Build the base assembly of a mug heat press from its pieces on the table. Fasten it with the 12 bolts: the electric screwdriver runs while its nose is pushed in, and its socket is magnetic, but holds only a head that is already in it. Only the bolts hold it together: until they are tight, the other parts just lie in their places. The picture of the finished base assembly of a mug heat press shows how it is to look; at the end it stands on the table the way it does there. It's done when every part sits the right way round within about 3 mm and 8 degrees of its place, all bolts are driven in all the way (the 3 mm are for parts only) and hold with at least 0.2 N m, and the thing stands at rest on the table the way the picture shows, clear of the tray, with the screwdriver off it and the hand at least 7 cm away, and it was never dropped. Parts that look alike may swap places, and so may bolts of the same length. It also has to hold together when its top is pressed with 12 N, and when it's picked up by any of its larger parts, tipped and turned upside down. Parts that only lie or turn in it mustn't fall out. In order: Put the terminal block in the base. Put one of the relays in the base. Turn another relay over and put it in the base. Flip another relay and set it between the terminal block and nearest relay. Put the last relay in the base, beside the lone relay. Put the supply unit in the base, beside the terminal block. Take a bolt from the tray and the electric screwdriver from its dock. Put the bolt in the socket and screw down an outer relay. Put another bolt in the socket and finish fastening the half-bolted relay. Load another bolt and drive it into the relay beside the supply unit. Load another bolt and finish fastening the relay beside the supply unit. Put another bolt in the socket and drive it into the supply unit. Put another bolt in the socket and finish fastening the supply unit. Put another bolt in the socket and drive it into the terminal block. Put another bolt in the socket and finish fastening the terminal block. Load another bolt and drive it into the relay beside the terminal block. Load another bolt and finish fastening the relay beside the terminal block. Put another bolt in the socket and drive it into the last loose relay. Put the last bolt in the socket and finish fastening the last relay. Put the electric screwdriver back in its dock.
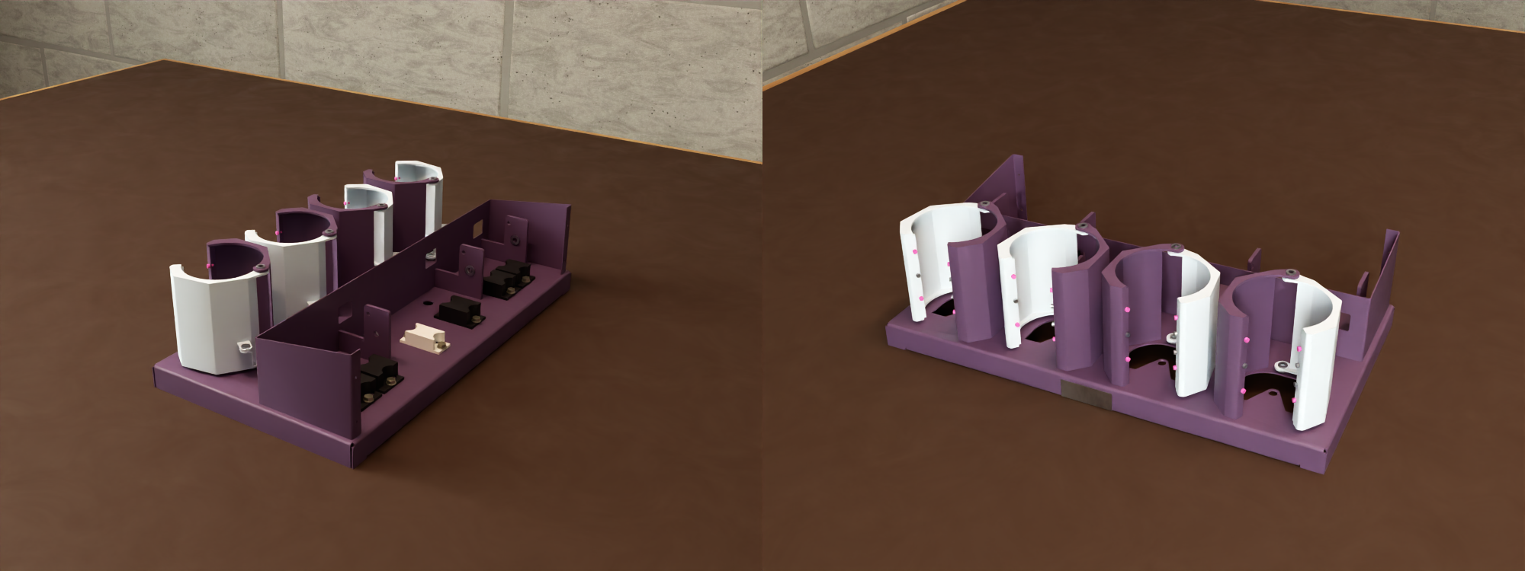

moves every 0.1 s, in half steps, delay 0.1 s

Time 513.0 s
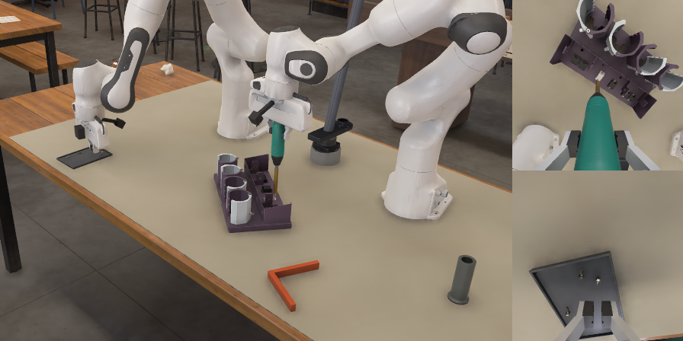C527 R381712696500600500556500417008e453575719 L524663629500600501429499570036e627565589

hold
hold
hold
hold
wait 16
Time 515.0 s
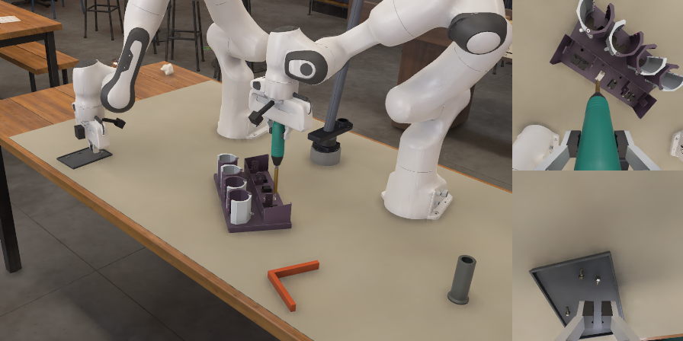C527 R381712696500600500556500417008e453575719 L524663629500600501429499570036e627565589

hold
hold
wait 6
R504506502500508500500 L500500500
R509514506500518500500 L502504499
